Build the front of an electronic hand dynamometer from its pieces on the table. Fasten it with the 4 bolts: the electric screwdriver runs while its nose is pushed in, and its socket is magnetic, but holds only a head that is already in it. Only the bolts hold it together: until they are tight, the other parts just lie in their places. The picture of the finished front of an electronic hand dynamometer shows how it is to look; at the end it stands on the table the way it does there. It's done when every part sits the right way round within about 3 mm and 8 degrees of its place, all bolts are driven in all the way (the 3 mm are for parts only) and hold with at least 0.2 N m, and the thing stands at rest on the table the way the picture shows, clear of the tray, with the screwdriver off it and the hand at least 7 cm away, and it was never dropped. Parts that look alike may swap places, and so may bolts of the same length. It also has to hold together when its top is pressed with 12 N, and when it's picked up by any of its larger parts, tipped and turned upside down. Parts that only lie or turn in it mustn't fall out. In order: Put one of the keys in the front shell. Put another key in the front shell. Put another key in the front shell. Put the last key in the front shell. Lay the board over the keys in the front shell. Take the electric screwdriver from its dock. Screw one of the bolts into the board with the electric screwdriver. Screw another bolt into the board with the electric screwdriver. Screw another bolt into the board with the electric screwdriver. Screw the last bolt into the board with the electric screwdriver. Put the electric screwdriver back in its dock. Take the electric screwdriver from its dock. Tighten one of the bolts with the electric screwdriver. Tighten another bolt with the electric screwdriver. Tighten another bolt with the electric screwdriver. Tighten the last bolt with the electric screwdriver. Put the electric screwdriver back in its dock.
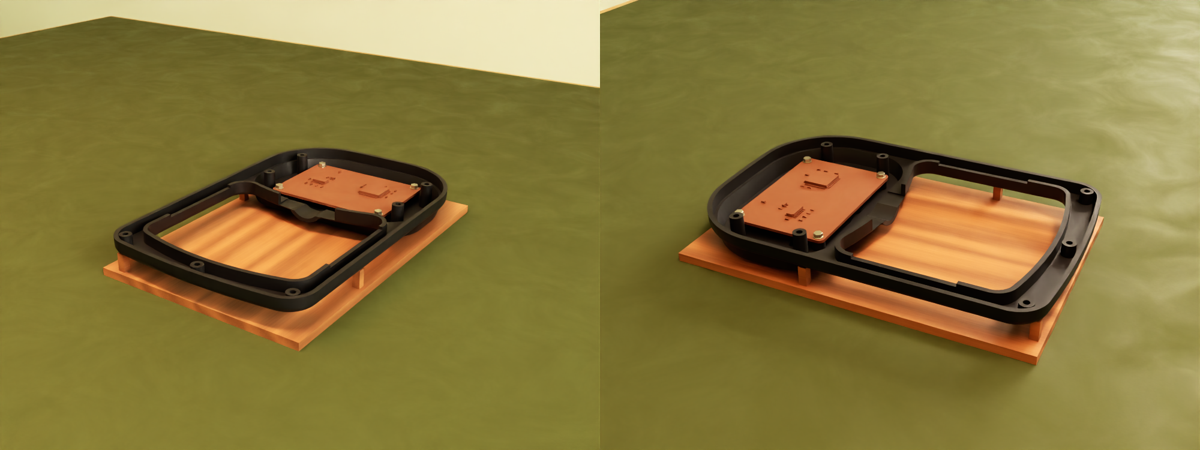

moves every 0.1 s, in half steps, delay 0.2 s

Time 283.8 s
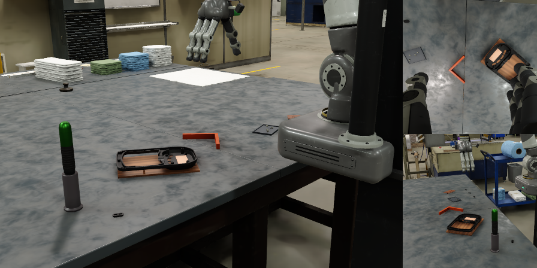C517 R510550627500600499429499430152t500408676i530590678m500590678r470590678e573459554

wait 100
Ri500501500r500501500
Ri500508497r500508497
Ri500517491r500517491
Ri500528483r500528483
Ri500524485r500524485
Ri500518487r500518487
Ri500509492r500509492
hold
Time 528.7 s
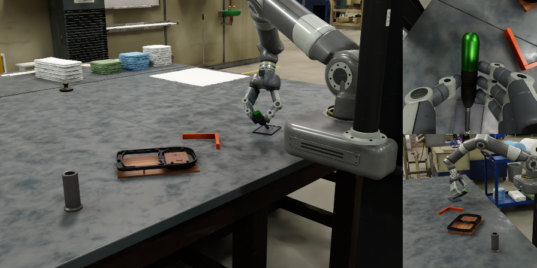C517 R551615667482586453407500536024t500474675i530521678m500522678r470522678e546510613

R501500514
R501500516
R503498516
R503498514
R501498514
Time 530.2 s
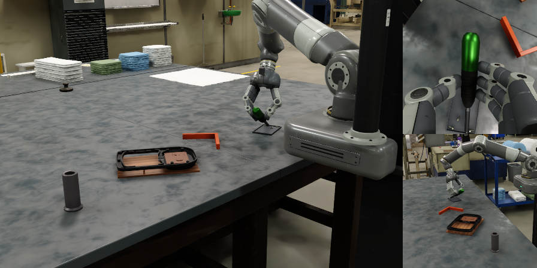C517 R552615676479586453407498537024t500474675i530521678m500522678r470522678e552516619

R507502503506506511500
R500502502499494488500e478512494
R494504501496486472500
R492508502495482466500
R494508501497482466500
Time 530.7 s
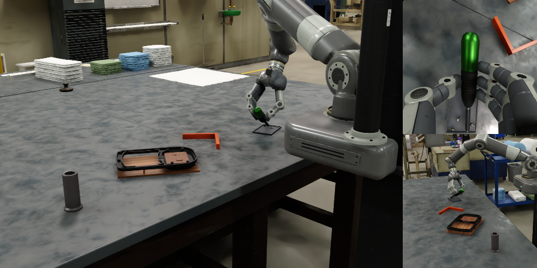C517 R552615676469586458410488542024t500474675i530521678m500522678r470522678e553513618

R494510499497484466500
R495508497499490476500
R501504494503498495500
R507496494505506515500
R508488498504512528500
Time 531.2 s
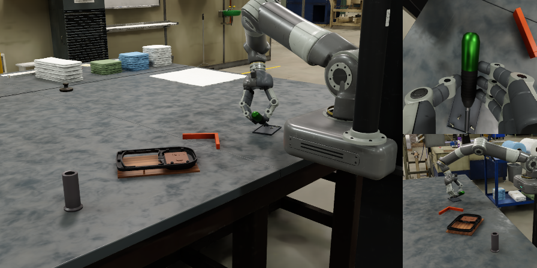C517 R551618675500588453406516529024t500474675i530521678m500522678r470522678e543520616

R509486502503516532500
R509490504503518532500
R509490502505518532500e537478508
R508492500505516534500
R506494501504514528500
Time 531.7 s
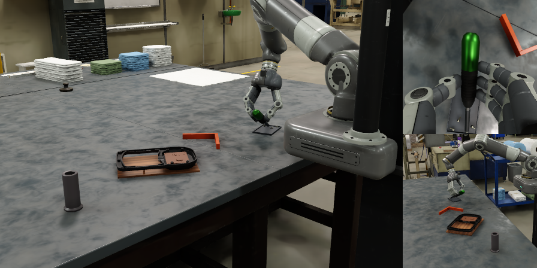C517 R552616675475587458409493540024t500474675i530521678m500522678r470522678e551512617

R505498505503510516500
R503500503504506509500
R502500502502504508500
R505498503503508512500i500487495r500487496
R507500503508512519500
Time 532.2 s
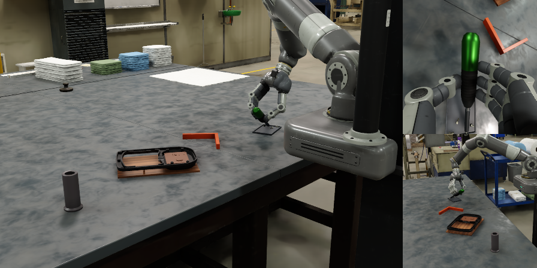C517 R552615676453581466417472549024t500474675i530521678m500521678r470522678e558508618

R506500501506506511500
R500502502499494488500
R495504503496486472500
R492506502495482466500
R496506501495482466500
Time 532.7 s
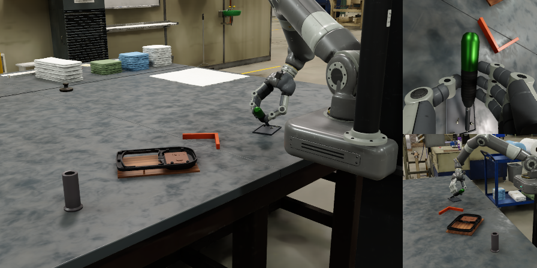C517 R553615676450581469419469550024t500474675i530521678m500521678r470522678e558507617

R494510501497484466500e446526487
R494508499498488472500
R496502499498492482500
R502498498498494490500
R499496494499496494500
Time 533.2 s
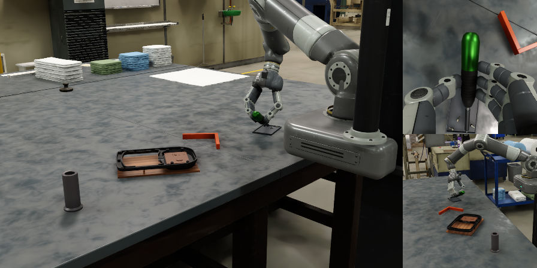C517 R551617675478590461408494539024t500474675i530521678m500521678r470522678e547512615

R496494493497498495500
R496488491
R496486491494500501500
R496482491490500502500
R498484492490500502500r500487495
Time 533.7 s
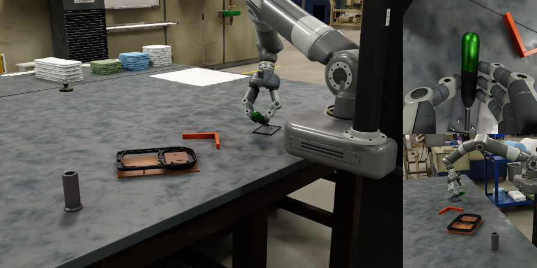C517 R551616673483590459407499537024t500474675i530521678m500521678r470522678e546512614

R499486494493500504500
R499490496495500503500
hold
hold
hold
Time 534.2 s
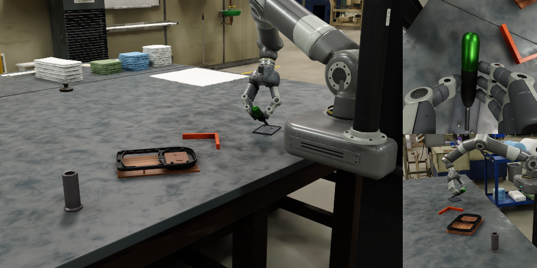C517 R550612671481586453407499537024t500474675i530521678m500521678r470522678e549511615

hold
hold
hold
hold
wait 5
Ri500488496
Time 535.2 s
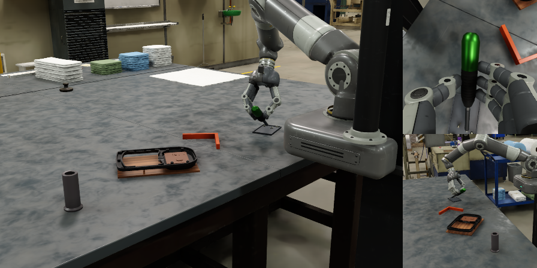C517 R550613671481586452407499537024t500474675i530521678m500521678r470522678e549512615

hold
hold
hold
hold
hold
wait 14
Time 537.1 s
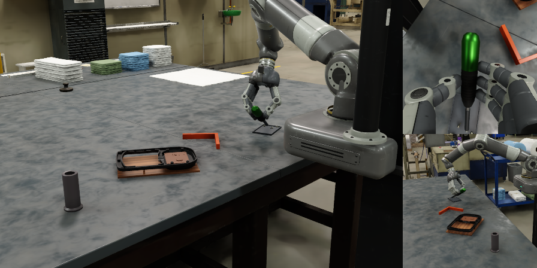C517 R550613671481586452407499537024t500474675i530521678m500521678r470522678e549512615

hold
hold
hold
hold
hold
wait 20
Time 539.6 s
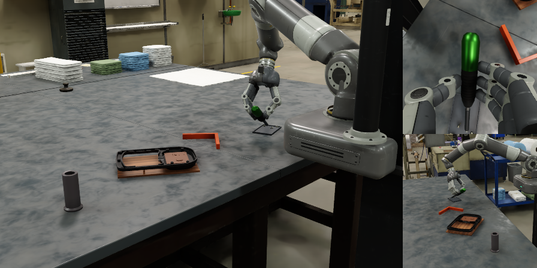C517 R550613671481586452407499537024t500474675i530521678m500521678r470522678e549512615

hold
hold
hold
hold
hold
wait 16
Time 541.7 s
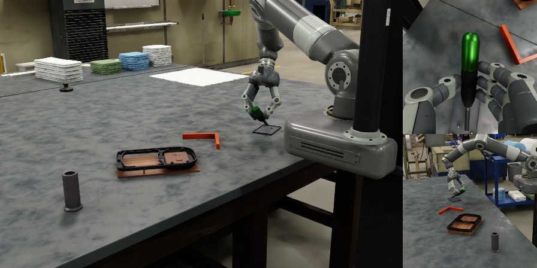C517 R550613671481586452407499537024t500474675i530521678m500521678r470522678e549512615

hold
hold
hold
hold
hold
hold
hold
hold
hold
hold
hold
hold
hold
hold
Rt500522492
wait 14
Rm500488495
hold
hold
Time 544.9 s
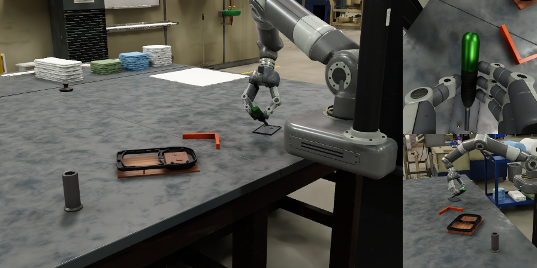C517 R550613671481586452407499537024t500474676i530521678m500521678r470521678e549512615

Rm500488496
hold
hold
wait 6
R493488497498502500500
R484474493496504501500
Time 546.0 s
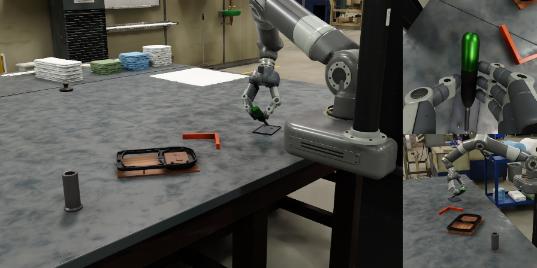C517 R550613671481586452407499537024t500474676i530521678m500521678r470521678e549512615

R475460487495506503500
R463452479491510504500
R449446472485512505500e497482486
R436442467481516508500
R429448464482518510500
